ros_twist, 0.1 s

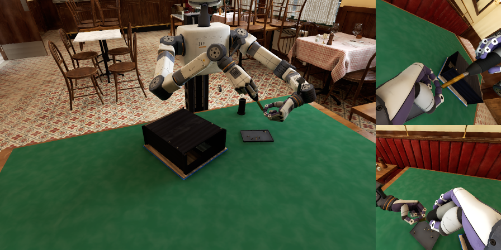R 614 7 1033, -4 59 -81, 100 -1 -6, 26, tips 15 22 124, 24 62 125, 6 64 125, -10 43 56, -22 42 51. L 607 82 913, -55 -80 -25, -83 48 28, 0, tips 18 -39 106, 19 -52 107, 6 -44 64, -10 -42 57, -22 -41 52. Base. Camera 1361 -492 1441, -80 22 -55, 29 96 -4

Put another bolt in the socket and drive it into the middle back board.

right_twist: {linear: {x: 0.000, y: 0.000, z: 0.000}, angular: {x: 0.00, y: 0.00, z: 0.00}}
right_gripper: {position: 0.011}
right_thumb: {thumb_x: 0.000, thumb_y: 0.000, thumb_z: 0.000}
right_index: {index_x: 0.000, index_y: 0.000, index_z: 0.000}
right_middle: {middle_x: 0.000, middle_y: 0.000, middle_z: 0.000}
right_ring: {ring_x: 0.000, ring_y: 0.000, ring_z: 0.000}
right_little: {little_x: 0.000, little_y: 0.000, little_z: 0.000}
left_twist: {linear: {x: 0.003, y: 0.007, z: -0.009}, angular: {x: 0.00, y: 0.00, z: 0.00}}
left_gripper: {position: 0.001}
left_thumb: {thumb_x: 0.001, thumb_y: -0.004, thumb_z: 0.011}
left_index: {index_x: 0.000, index_y: 0.000, index_z: 0.000}
left_middle: {middle_x: 0.000, middle_y: 0.000, middle_z: 0.000}
left_ring: {ring_x: 0.000, ring_y: 0.000, ring_z: 0.000}
left_little: {little_x: 0.000, little_y: 0.000, little_z: 0.000}
cmd_vel: {linear: {x: 0.000, y: 0.000}, angular: {z: 0.00}}
